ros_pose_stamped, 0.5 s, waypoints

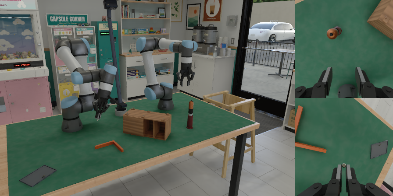R 454 -342 232, 18 -39 -91, 38 -82 43, 6. L 431 319 331, 0 0 -100, -34 -94 0, 40. Camera 1676 -737 758, -81 48 -32, 51 86 0
right_pose: {position: {x: 0.4541, y: -0.3418, z: 0.2321}, orientation: {x: 0.953, y: 0.211, z: 0.047, w: 0.213}}
right_gripper: {position: 0.0064}
left_pose: {position: {x: 0.4313, y: 0.3188, z: 0.3313}, orientation: {x: 0.985, y: -0.172, z: 0.001, w: 0.002}}
left_gripper: {position: 0.0401}

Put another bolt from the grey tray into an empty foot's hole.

right_pose: {position: {x: 0.4143, y: -0.1702, z: 0.2309}, orientation: {x: 0.974, y: -0.070, z: 0.115, w: 0.181}}
right_gripper: {position: 0.0053}
left_pose: {position: {x: 0.4312, y: 0.3189, z: 0.3313}, orientation: {x: 0.985, y: -0.172, z: 0.002, w: 0.002}}
